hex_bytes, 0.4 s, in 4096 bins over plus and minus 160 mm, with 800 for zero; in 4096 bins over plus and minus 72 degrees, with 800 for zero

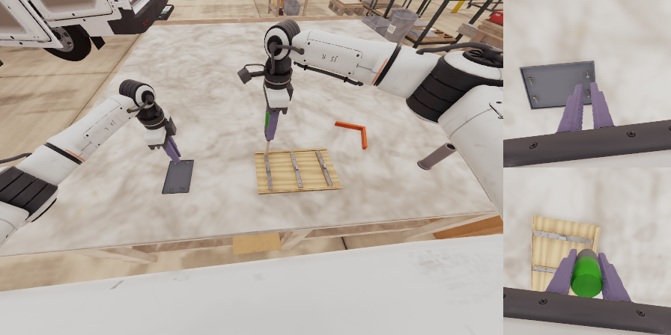R 60 398 424, -2 100 0, -8 -1 100, 37. L -287 505 397, 1 100 0, -13 0 99, 14. Base. Camera 556, 0 82 57, 100 0 0

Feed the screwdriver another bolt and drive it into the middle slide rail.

8037FF809800800800C98800800800800800800E46800800800
